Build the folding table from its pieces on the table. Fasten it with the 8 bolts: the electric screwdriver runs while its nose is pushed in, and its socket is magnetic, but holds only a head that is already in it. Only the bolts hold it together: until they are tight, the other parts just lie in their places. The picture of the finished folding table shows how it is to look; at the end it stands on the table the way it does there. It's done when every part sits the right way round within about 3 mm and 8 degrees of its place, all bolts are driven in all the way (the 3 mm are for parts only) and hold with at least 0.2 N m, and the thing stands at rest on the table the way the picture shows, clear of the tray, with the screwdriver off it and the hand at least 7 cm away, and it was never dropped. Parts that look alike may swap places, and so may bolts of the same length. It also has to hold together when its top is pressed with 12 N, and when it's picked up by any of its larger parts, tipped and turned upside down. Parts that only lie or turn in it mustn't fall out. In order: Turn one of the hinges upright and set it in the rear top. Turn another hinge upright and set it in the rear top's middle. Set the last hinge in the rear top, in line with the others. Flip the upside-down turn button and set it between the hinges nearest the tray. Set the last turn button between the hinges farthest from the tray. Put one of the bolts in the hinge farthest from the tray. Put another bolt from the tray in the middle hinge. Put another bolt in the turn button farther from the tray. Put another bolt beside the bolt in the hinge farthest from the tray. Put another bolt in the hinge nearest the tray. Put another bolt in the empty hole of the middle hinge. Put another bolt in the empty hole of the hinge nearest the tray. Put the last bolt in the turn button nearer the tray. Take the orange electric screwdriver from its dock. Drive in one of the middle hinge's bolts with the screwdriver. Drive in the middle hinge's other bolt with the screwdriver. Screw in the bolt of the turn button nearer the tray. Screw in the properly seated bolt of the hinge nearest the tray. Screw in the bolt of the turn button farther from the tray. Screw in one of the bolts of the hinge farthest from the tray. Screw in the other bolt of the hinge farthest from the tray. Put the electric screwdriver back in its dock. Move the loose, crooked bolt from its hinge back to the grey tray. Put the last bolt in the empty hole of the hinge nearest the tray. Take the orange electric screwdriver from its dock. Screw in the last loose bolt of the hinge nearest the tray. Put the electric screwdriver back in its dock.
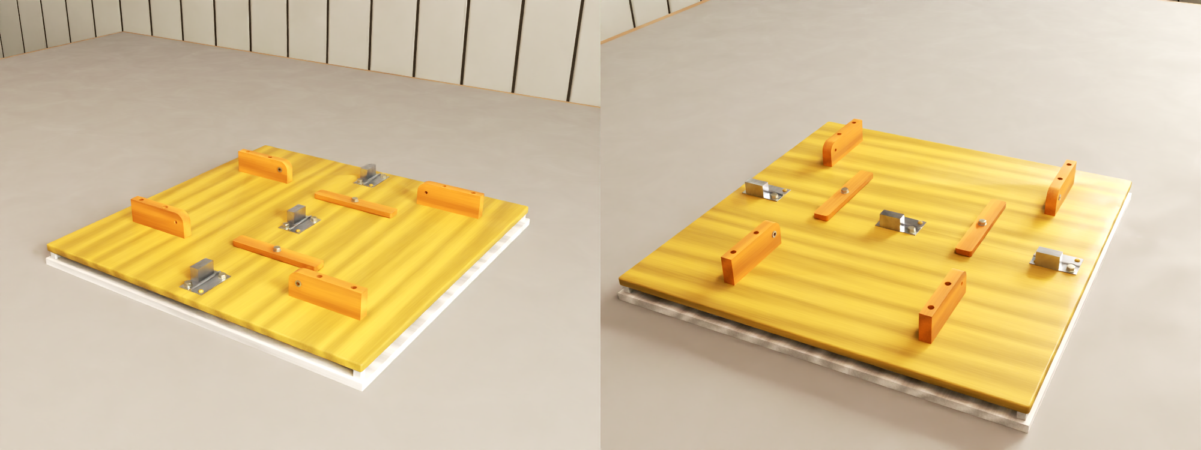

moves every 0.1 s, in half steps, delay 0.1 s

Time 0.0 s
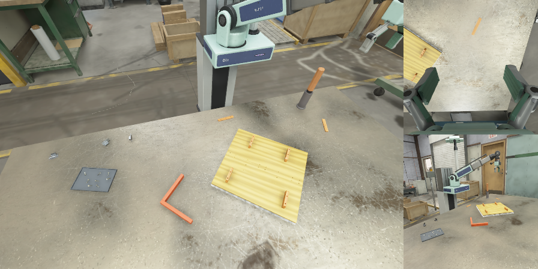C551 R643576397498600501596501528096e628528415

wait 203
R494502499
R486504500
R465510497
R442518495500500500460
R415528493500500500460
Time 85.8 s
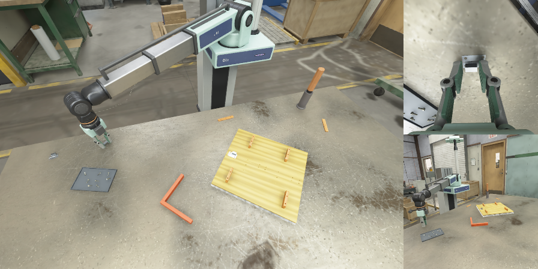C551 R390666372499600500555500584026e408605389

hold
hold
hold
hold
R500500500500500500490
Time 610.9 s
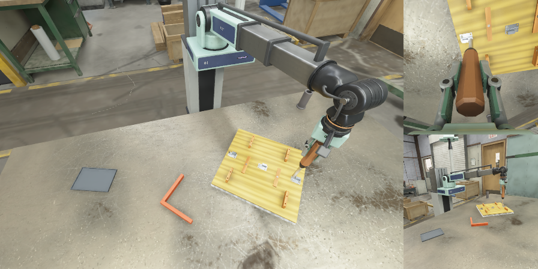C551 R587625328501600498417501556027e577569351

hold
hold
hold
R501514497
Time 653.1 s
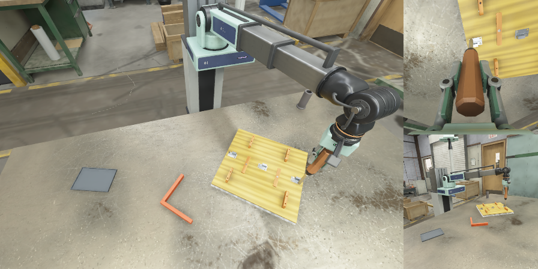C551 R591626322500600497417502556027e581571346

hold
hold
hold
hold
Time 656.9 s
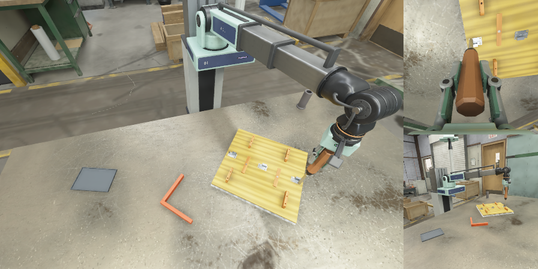C551 R591626322500600498416501554027e580570345

R502440499
R502418499
R500428500
hold
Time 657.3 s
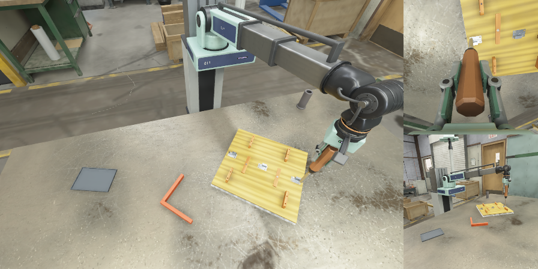C551 R591617322500600498415502553027e581562345

hold
R500494500
hold
hold
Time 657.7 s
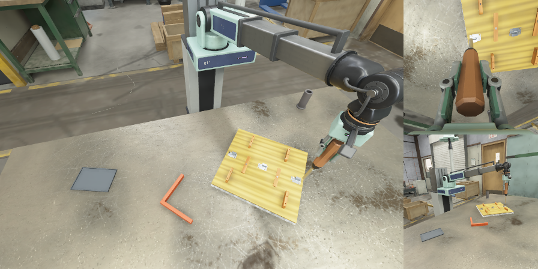C551 R591615322500600498415501553027e581560345

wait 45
R498498501
R494500506500502500500
R490506514
R484514523500504500500
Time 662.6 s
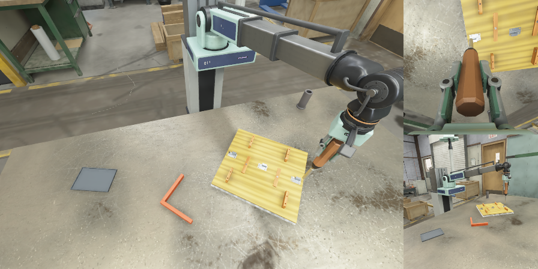C551 R590615322500600498416501554027e580561346

R481522529500504500500
R481526529500504500500
R483526525500504500500
R488522518
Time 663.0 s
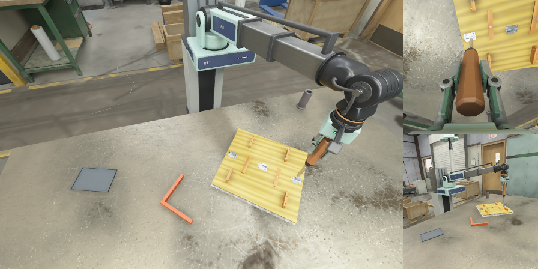C551 R587619327500600498417502556027e577564350

R494516509
hold
hold
R500500500
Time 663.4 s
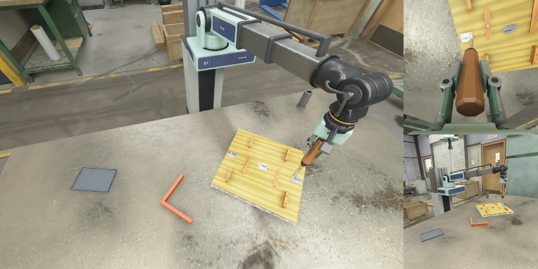C551 R587621328500600498417501556027e576566352

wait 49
R499502498
R498508497
R500512496
R501512497
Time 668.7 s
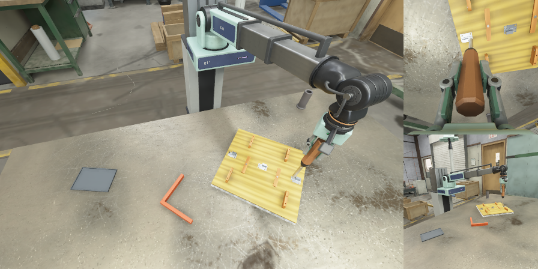C551 R586622327500600498417501556027e576567351

R503510498
R503506498
R502504496
R500504496
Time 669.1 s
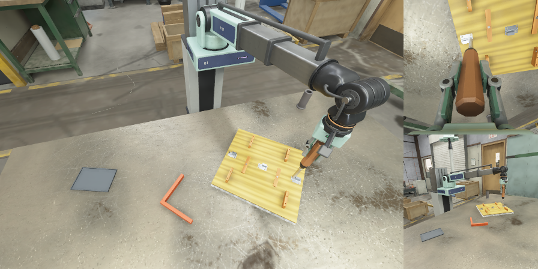C551 R587624327500600498417501556027e577568350

R498504497
R494504499
hold
R496502500
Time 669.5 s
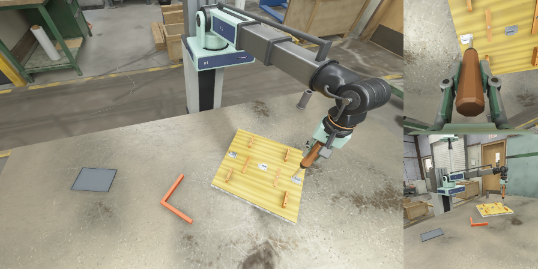C551 R587624327500600499417501556027e576568350

R497502502
hold
R499502503
R502502503
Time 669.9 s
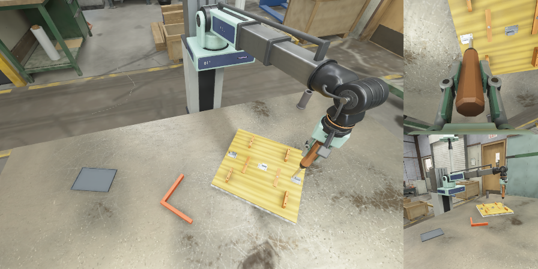C551 R586624327501600498417502556027e576568351

R504502502
R504502502
hold
R501502502
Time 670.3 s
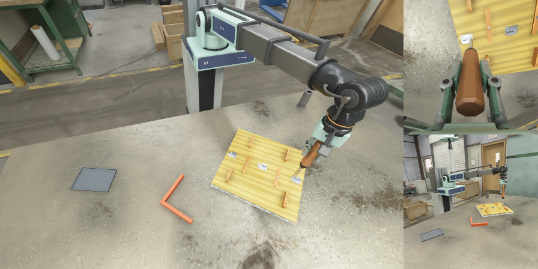C551 R587624327500600497417502556027e577568351

hold
hold
hold
hold
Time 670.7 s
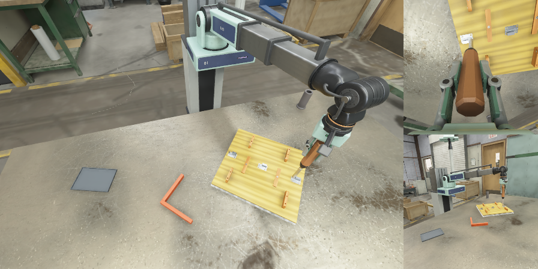C551 R587624327500600497417502556027e577568352

hold
hold
hold
hold
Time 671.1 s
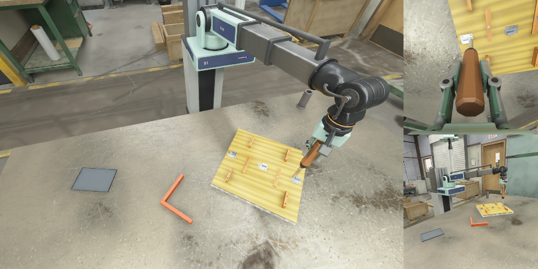C551 R587624327500600497417502556027e577568352

R500502500
R500504500
R500508500
hold
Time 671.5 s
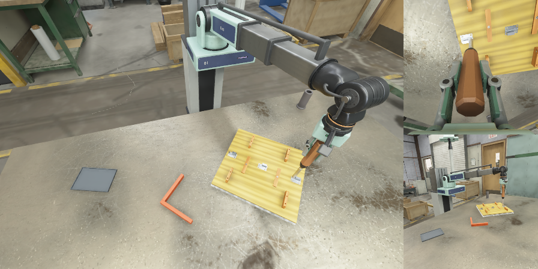C551 R587624327500600497417502556027e577568351

R500508500
hold
hold
hold
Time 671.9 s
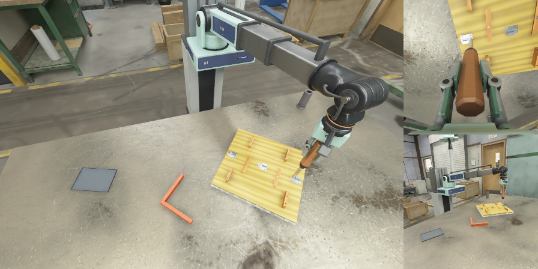C551 R587624327500600497417502556027e577569351

hold
hold
hold
hold
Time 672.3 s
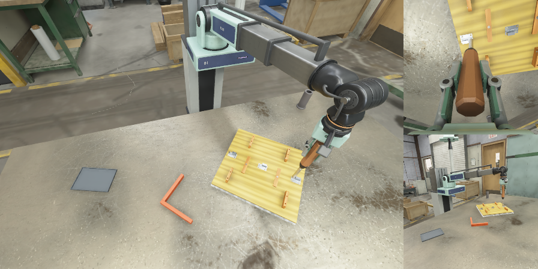C551 R587624327500600497417501556027e577569351

R499508498
hold
R501510497
R502508499
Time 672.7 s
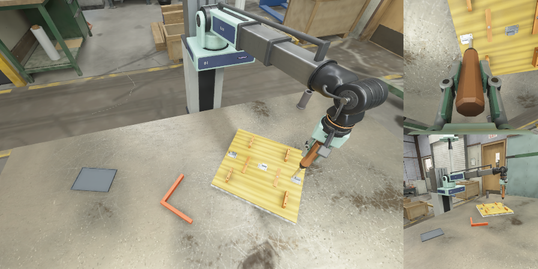C551 R587625327500600498417501556027e577569351

R502510499
hold
R501510502
R498508501
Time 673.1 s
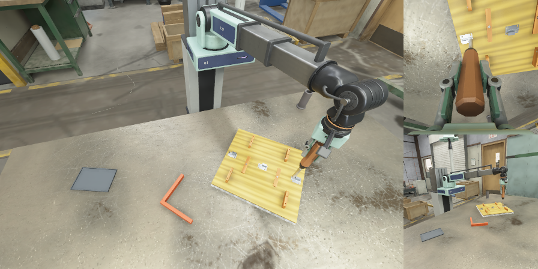C551 R587625327500600498417501556027e577569351

R498510501
R497510499
R499510498
R501510497
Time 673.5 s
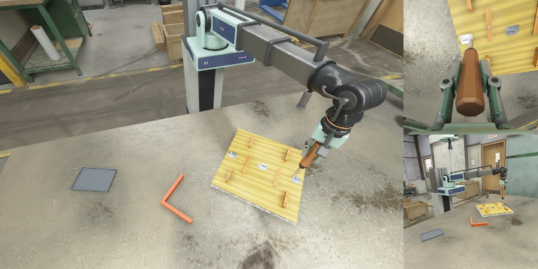C551 R587625328501600497417502556027e576570351

hold
hold
R500510500
R500512500
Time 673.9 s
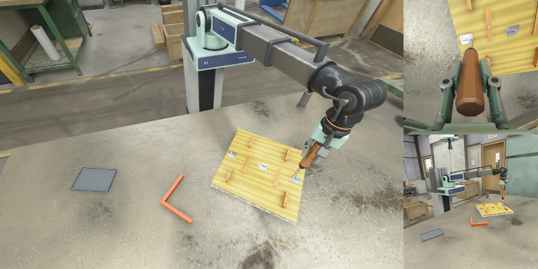C551 R587625327500600498417501556027e577570351

hold
hold
hold
hold
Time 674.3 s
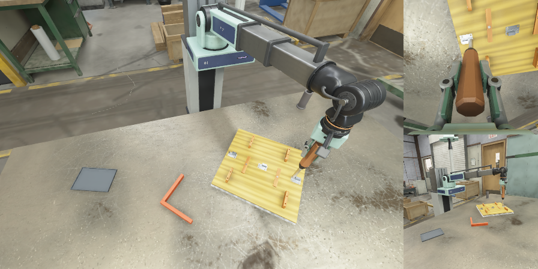C551 R587626328500600498417502556027e577570351

hold
hold
hold
R501512497
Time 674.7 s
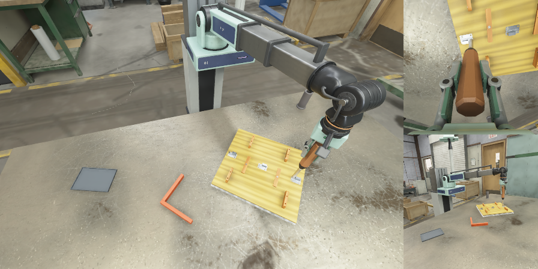C551 R587626328500600498417502556027e577570351

hold
hold
hold
hold
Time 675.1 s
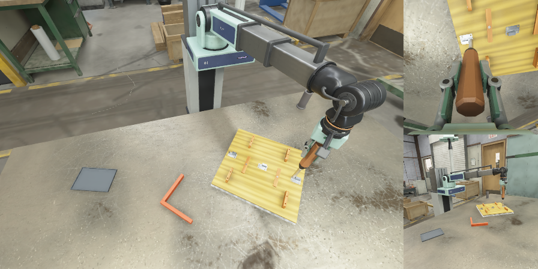C551 R587626327500600498417501556027e577570351

hold
hold
hold
R500512500
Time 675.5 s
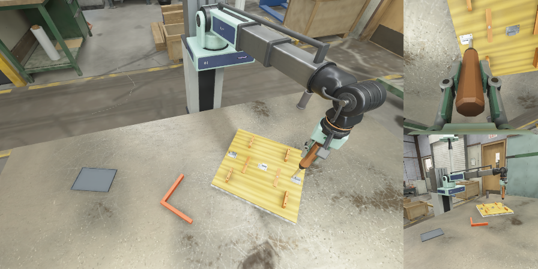C551 R587626327500600498417501556027e577570351

hold
hold
hold
hold
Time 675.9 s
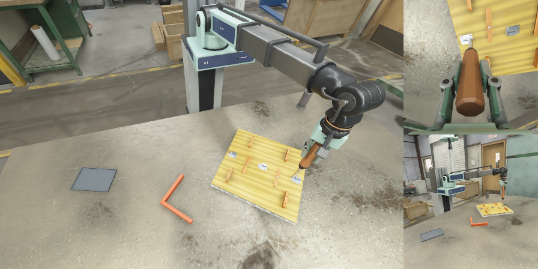C551 R587626328500600498417502556027e577570351

hold
hold
hold
R499512498
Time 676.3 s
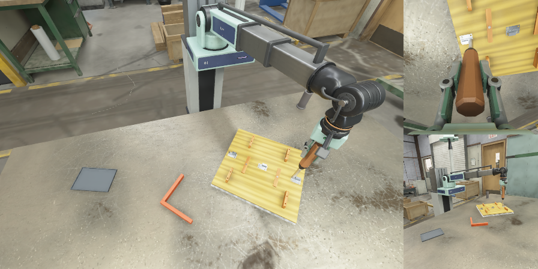C551 R587626328500600498417502556027e577571351

hold
hold
hold
hold
